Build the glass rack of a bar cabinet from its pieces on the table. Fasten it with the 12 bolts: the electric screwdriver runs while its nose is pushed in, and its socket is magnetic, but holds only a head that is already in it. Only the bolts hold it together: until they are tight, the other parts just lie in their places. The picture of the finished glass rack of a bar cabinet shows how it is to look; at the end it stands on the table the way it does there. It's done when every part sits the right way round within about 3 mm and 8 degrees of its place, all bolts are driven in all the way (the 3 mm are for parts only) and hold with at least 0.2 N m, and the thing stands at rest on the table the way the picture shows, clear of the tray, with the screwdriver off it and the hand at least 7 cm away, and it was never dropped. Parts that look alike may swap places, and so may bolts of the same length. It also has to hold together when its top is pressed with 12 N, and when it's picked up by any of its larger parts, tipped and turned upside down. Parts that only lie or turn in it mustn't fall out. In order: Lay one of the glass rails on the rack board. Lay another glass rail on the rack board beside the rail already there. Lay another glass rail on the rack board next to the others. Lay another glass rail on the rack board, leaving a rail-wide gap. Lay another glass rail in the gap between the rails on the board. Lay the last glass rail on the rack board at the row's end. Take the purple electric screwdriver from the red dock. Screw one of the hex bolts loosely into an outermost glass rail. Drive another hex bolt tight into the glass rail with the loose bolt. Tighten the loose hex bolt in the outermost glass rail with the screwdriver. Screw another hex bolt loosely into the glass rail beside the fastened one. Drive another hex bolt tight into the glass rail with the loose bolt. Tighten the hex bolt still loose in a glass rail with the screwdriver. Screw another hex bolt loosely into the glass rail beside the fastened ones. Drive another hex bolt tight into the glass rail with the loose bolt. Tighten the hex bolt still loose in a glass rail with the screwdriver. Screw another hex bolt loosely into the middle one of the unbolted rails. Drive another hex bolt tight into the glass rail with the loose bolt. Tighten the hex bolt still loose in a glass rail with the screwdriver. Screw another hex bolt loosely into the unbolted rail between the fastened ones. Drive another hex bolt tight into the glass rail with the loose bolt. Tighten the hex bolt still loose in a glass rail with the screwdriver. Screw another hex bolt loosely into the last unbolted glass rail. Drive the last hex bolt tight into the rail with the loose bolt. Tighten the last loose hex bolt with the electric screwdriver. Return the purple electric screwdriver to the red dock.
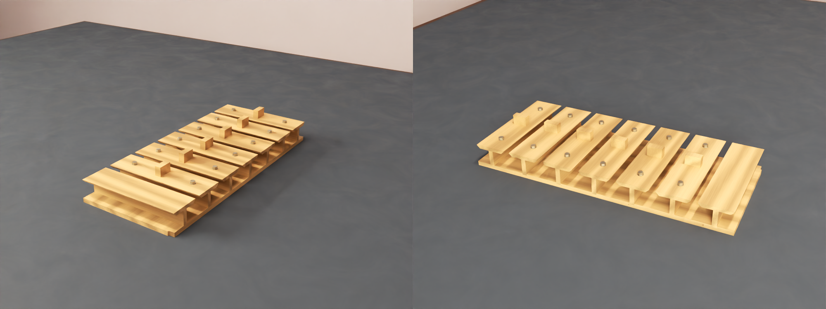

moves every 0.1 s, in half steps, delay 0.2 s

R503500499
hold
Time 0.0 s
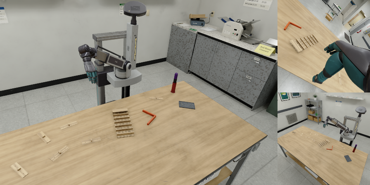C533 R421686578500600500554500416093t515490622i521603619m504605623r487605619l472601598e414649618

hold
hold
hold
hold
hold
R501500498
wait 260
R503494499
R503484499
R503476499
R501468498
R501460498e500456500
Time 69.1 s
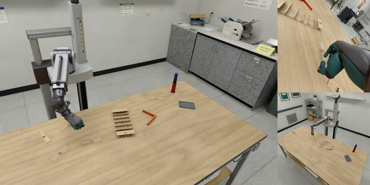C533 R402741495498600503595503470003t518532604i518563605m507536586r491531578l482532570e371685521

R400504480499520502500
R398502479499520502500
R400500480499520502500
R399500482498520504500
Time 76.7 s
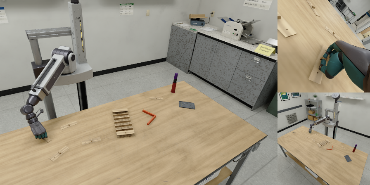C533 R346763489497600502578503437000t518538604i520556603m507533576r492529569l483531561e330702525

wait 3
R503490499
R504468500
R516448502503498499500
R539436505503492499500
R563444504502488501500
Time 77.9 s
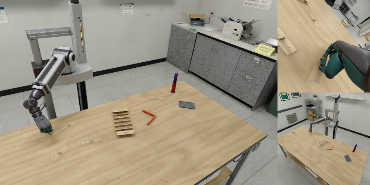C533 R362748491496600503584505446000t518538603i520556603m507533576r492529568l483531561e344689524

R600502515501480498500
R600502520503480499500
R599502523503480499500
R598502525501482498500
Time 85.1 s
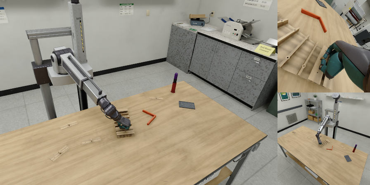C533 R490757515498600500598502518000t518538604i520554602m507533576r492529568l483531561e447699524

hold
Rt500498500i500502500
Rt500497500i499505501m500501503r500500503l500500502
Rt500493500i499508502m500502507r500500505l500501506
Rt500495500m500502508r500500505
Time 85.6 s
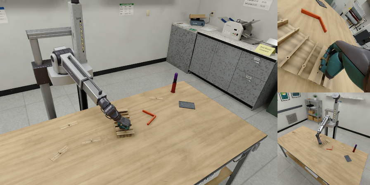C533 R490757515498600500598502518000t518537604i520556603m507533576r492529568l483531561e447699524

Rt500498500i499504501m500502507r499502506l499501506
Rl500500504
Rm500501503r500501503l500501502
R499498497r500501502l500501502
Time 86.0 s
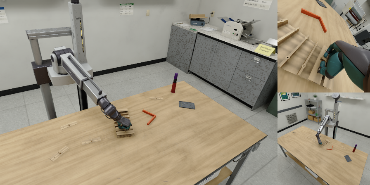C533 R490757515498600500598502518002t518532604i519563604m507536585r492530575l482531568e447699524

hold
R499498497
R501496498
R500494500
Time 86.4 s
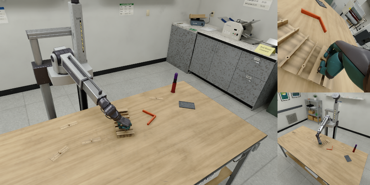C533 R490757515498600500598502518002t518532604i518563605m507536587r491532578l482532570e447699523

R498492499
R499490497
R499488497
R498486499
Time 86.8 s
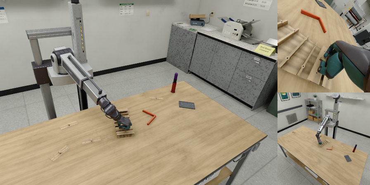C533 R490756515498600500598502518002t518532604i518563605m507536587r491532578l482532570e447698523

R498488499
hold
R501498498
hold
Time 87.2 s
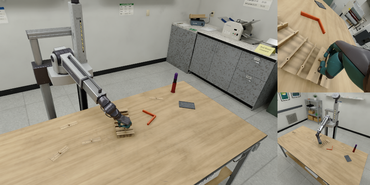C533 R490753515498600500598502518002t518532604i518563605m507536587r491532578l482532570e447696524

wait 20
R499494497
R497474497
R488456493500498500500
R465450481497492503500
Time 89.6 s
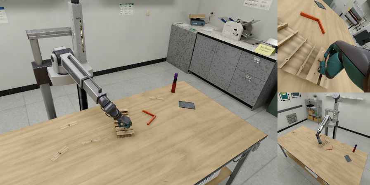C533 R490752515498600500598502518002t518532604i518563605m507536587r491532578l482532570e447694523

R444454468495486507500
R427474457495482507500
R419492451495480507500
R417500450496478509500
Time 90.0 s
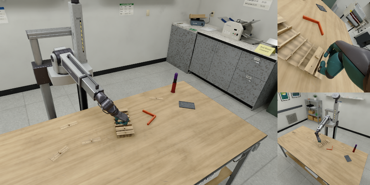C533 R481742510495600496597506525002t518532604i518563605m507536587r491532578l482532570e439685518

R416502452496478509500
R416502452497480507500
R417502450497480507500
R417502448499480508500
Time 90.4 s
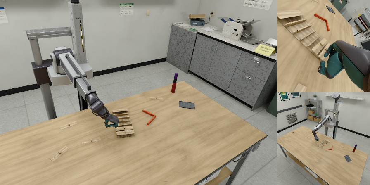C533 R462741500491599492591511540002t518532604i518563605m507536587r491532578l482532570e427684508

R416502448500480506500
R415500450500480504500
R414500451502480505500
R415500450503480503500
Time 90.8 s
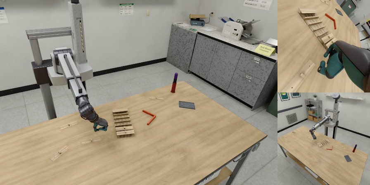C533 R444742489489599489584515553002t518532604i518563605m507536587r491532578l482532570e415684496

R417500448501480503500
R417502448504480502500
R415502450506480500500
R415502450506480500500
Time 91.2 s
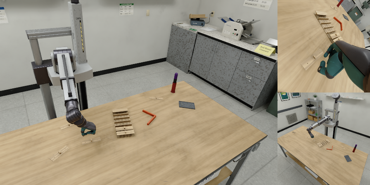C533 R425741478490599489574515565002t518532604i518563605m507536587r491532578l482532570e402684484

R415502450504480500500
R413502449505482498500
R414504451508482497500
R421514454508482497500
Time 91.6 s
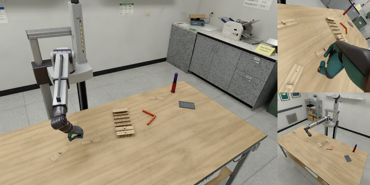C533 R407742467493599492564511576002t518532604i518563605m507536587r491532578l482532570e388685470

R431528458506486496500
R450544469503490497500
R467556480503492499500
R482554490
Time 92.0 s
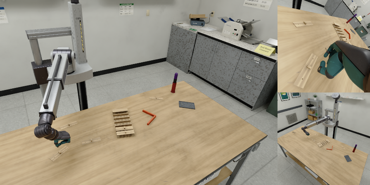C533 R390746458498600496555505584002t518532604i518563605m507536587r491532578l482532570e376692458

R495542496
R500522500500500500500
hold
hold
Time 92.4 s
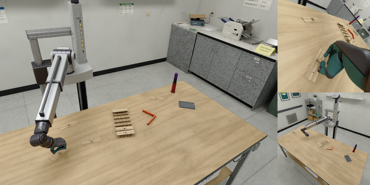C533 R387756456498600497552503585002t518532604i518563605m507536587r491532578l482532570e374700456

hold
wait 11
R501504498
R503514499
R504524502
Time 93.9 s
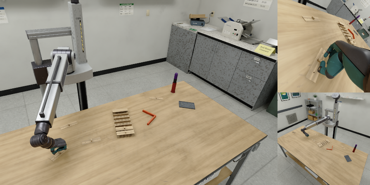C533 R387756456498600497552503585002t518532604i518563605m507536587r491532578l482532570e374700456

R502524501
R502520501
R500518500
R501514498
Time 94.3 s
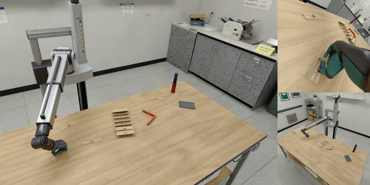C533 R388761456498600497552503585002t518532604i518563605m507536587r491532578l482532570e374704456

hold
R500502500
hold
hold
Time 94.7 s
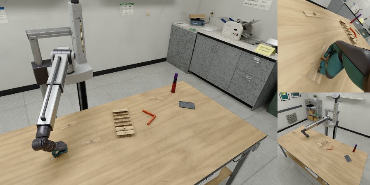C533 R388763456498600497552503585002t518532604i518563604m507536587r491532578l482532570e374706456

hold
hold
hold
hold
hold
Ri500500501
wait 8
R501500498
R501498498
Rt499503500i500497499
R500498500t500505500i501495498
hold
Ri501495499
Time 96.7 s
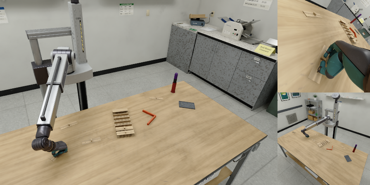C533 R388763456498600497552503585000t517534604i518562605m507536587r491532578l482532570e374705456

Rt500502500
Rt500499500i499500500
Rt500500499i500499499m500499498r500499498l500500499
Ri500498498m500498496r500499496l501499496
Rt500503498i501496498m500498496r500499496
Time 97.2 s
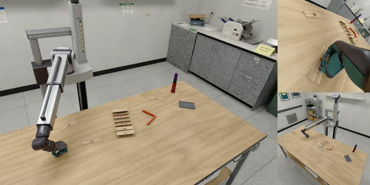C533 R388763456498600497552503585000t518536604i519558604m507536587r491532578l482532570e374705456

Rt500503499m500498496r500499496l501499496
Rm500498496r500499496l501499496
Rm500498496r500499496
Rm500499496r500499496l501500497
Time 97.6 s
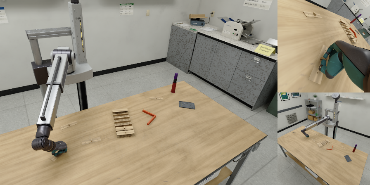C533 R388763456498600497552503585000t518537603i519556603m507534582r492530573l483531566e374705456

Rr500500496
Rm500500497
hold
Rr500500498
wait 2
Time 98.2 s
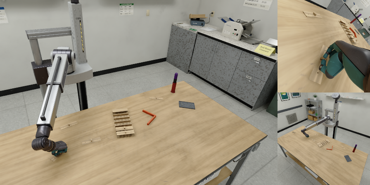C533 R388763456498600497552503585000t518538604i519557603m507533576r492530568l483531561e374705456

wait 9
R502488501
R504466502t501502499
R514446508499502502500
R532434522497508503500
R552444537495512507500
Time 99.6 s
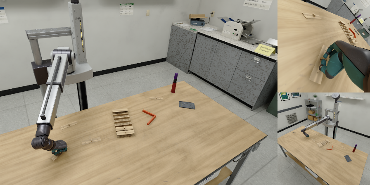C533 R388758457498600497553504585000t518538604i519557603m507533576r492530568l483531561e376699457

R569468548492516508500
R578488552493518506500
R581498555494520504500
R583500556494520504500
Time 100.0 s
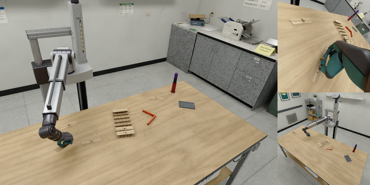C533 R401748465493599493561510579000t518538604i519557603m507533576r492530568l483531561e387690471

R582500558495520502500
R580502557496520500500
R581502555496520500500
R581500555496520498500
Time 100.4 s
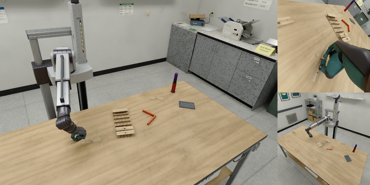C533 R419748478488599490572516568000t518538604i519557603m507533576r492530568l483531561e401689486

R581500555497518497500
R579502554499518497500
R579502554499520497500
R581500555500520496500
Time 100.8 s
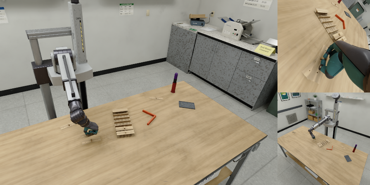C533 R436748491486598489581518556000t518538604i519557603m507533576r492530568l483531561e414689501

R581498555500520494500
R579500554500520494500
R577500554503520493500i500497499
R578500552504520491500
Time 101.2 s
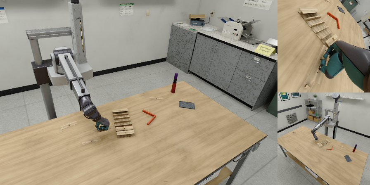C533 R454748503487599491589516543000t518538604i519557603m507533576r492530568l483531561e426689514

R580502553504520491500
R579502554504520491500
R577500554506520492500
R570510546506518492500
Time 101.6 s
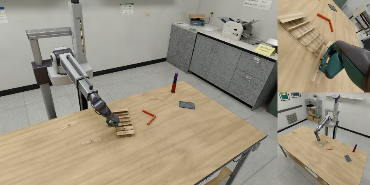C533 R472748516491599495595511529000t518538604i519557604m507533576r492530568l483531561e437690526

R553526535506514492500
R533534520
R515532506502502496500
R503522499t500502498
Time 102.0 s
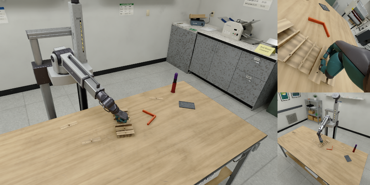C533 R486752526495600500598505518000t518538604i519557604m507533576r492530568l483531561e444695534

hold
hold
hold
hold
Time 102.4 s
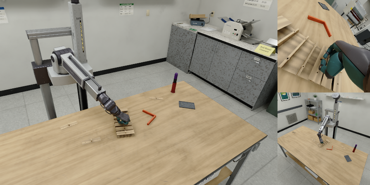C533 R487756526496600500598504517000t518538603i519557604m507533576r492530568l483531561e444697534

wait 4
Ri501497498
hold
hold
hold
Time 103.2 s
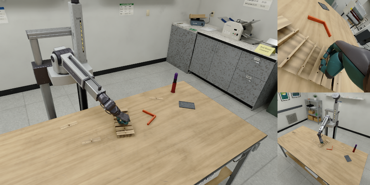C533 R487755526496600500598504517000t518538603i519556603m507533576r492530568l483531561e444697534

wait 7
Rt499502499
hold
R499502497501498498500
R499504497502496496500t500502499
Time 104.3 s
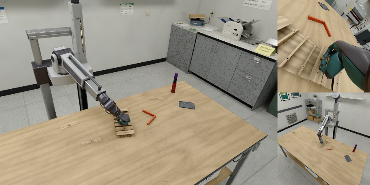C533 R487755526496600500598504517000t518538603i520557603m507533576r492530568l483531561e444697534

R499504497502496496500
R498504499
R498504499503498499500t501502499
hold
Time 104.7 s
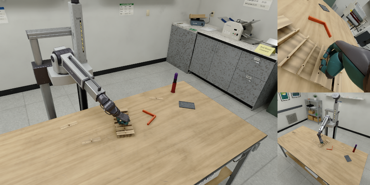C533 R487756526498600500598502520000t517538604i520557603m507533576r492530568l483531561e444698533

R501502498
R501502498
hold
hold
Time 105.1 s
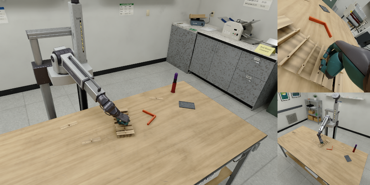C533 R487757526499600501598501520000t518538604i520556603m507533576r492530568l483531561e444699532

hold
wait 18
R498500499500502500500
hold
R499500497i500496498
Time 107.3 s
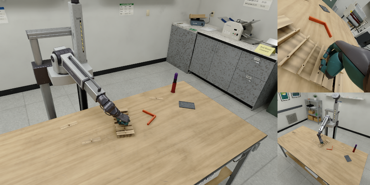C533 R487757526498600501598501520000t518538604i520556603m507533576r492530568l483531561e444699532

R499500497501502498500t500503499
hold
hold
hold
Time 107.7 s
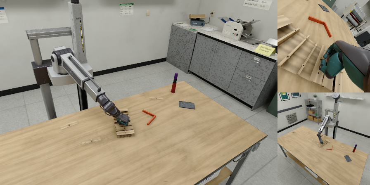C533 R487757526499600502598501519000t518538604i519555603m507533576r492530568l483531561e443699533

R498500499500502500500
hold
hold
hold
R501500498
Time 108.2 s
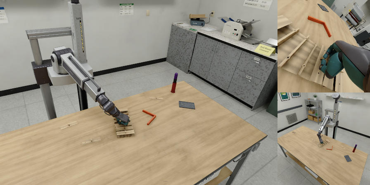C533 R487757526499600501598501518000t518538604i519555603m507533576r492530568l483531561e443699533

hold
R499502497
hold
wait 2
Ri500497499
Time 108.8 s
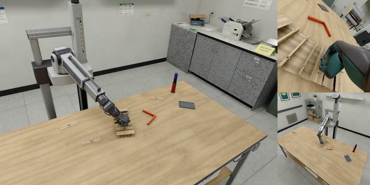C533 R487757526499600501598501518000t518539604i519555603m507533576r492530567l483531562e443699533

hold
hold
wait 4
Rt500503498i501497498
hold
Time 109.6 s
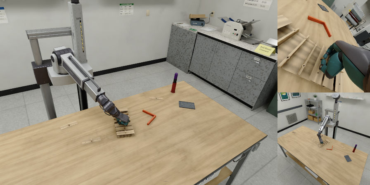C533 R487757526499600501598501518000t518539604i519554603m507533576r492530567l483531562e443699533

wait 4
Rt500502499i500499499
Rt500499500i500501500
hold
hold
Rt500498500i500503501m500500502r500500502l500500502
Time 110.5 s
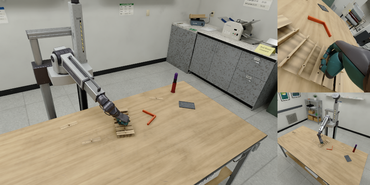C533 R487757526499600501598501518000t518538604i520555603m507533576r492530567l484531562e443699533

Rt500495501i499507502m500502506r500500503l499501505
Rt500494501i498507502m500503508l499501506
Rt500496500m499503507r499501508l499501506
Rt500499500i499502500m499502505r500501503l500501502
Rr500501503l500501502
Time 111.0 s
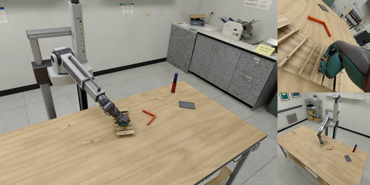C533 R487757526499600501598501518002t518532604i518562605m507535584r492530572l482532568e443699533

Rr500501504l500500502
Rl500500502
Rm500500501
R500496500
